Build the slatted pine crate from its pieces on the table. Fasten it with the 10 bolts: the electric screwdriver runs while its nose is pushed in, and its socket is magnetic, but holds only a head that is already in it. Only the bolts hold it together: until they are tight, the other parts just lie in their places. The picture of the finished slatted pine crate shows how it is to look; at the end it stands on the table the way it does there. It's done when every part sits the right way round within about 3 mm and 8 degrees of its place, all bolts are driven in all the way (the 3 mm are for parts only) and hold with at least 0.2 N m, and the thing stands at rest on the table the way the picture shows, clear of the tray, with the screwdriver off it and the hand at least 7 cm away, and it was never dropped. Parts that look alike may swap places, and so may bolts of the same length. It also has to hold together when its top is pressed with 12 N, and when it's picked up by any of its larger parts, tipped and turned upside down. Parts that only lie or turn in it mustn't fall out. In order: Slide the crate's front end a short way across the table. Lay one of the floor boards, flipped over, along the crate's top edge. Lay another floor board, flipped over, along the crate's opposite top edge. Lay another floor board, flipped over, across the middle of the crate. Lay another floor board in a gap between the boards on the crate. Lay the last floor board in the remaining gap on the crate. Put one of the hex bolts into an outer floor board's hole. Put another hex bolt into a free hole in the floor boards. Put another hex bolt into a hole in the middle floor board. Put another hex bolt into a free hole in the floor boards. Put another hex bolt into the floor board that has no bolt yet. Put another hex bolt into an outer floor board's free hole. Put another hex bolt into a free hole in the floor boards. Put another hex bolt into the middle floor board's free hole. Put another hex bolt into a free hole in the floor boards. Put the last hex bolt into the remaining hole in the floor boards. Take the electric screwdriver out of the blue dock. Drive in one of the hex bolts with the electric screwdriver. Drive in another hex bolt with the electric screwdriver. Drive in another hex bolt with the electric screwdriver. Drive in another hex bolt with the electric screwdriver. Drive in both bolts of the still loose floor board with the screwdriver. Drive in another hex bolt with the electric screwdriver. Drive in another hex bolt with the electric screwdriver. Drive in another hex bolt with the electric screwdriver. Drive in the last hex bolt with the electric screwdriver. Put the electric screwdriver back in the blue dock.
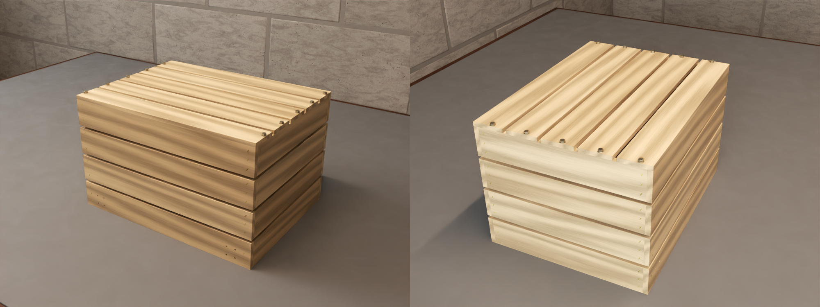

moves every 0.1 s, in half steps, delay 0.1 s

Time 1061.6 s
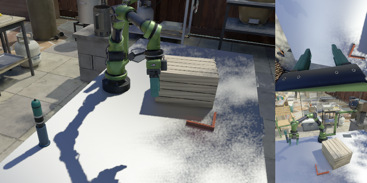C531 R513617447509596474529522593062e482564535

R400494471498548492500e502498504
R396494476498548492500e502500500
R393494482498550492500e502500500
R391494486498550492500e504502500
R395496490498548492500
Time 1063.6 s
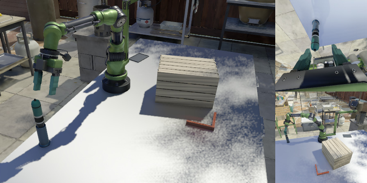C531 R412623454482592464590501457062e478568529

R488508507500506498500
R498502502500502500500
hold
hold
hold
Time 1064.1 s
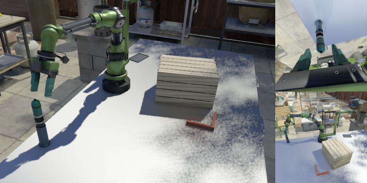C531 R410624456481591464588500453062e478568528

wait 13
R498504498
R496510496
R494520492500500500497e501514484
R493530488500500500507e505522474
R491540484500500500504
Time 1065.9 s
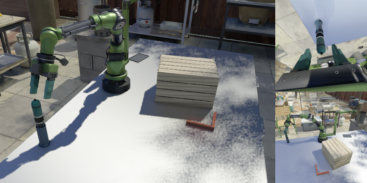C531 R408629453481591464588500453061e478571525

R487548483e498528470
R487552481498500502505e502536464
R487552483e504540462
R489546485500500500500
R491538486e497530476
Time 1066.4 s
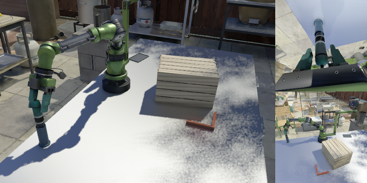C531 R405642449481591464588500453054e478580516

R493528488e501528478
R494520492
R496512496e501514490
R498508496
hold
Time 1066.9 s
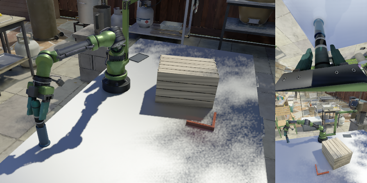C531 R404647447481591464588500453054e478585512

hold
R500500500500500500460
R500500500500500500460
R500500500500500500460
hold
R500500500500500500460
R500500500500500500461
